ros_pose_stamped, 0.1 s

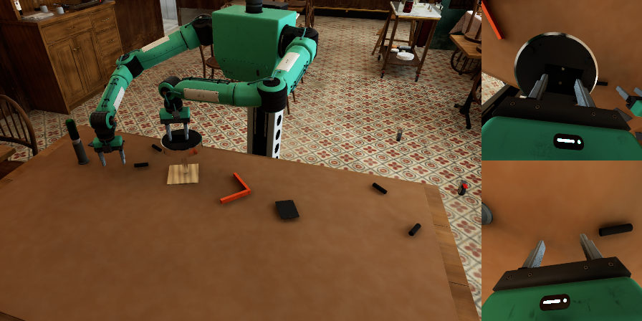R 673 -366 37, 0 0 -100, -63 78 0, 72. L 560 -75 194, -1 1 -100, 56 -83 -1, 55. Base. Camera 1391 671 864, -71 -39 -59, -48 88 0
right_pose: {position: {x: 0.6734, y: -0.3665, z: 0.0374}, orientation: {x: 0.331, y: -0.944, z: 0.000, w: 0.001}}
right_gripper: {position: 0.0722}
left_pose: {position: {x: 0.5597, y: -0.0750, z: 0.1940}, orientation: {x: -0.956, y: -0.295, z: 0.001, w: 0.007}}
left_gripper: {position: 0.0552}
base: {forward: 0.0000, left: 0.0000, turn_left: 0.000}

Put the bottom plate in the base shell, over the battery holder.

right_pose: {position: {x: 0.6736, y: -0.3663, z: 0.0373}, orientation: {x: 0.331, y: -0.944, z: 0.001, w: 0.002}}
left_pose: {position: {x: 0.5585, y: -0.0738, z: 0.1889}, orientation: {x: -0.955, y: -0.295, z: 0.000, w: 0.002}}
left_gripper: {position: 0.0655}
base: {forward: -0.0001, left: 0.0001, turn_left: 0.000}
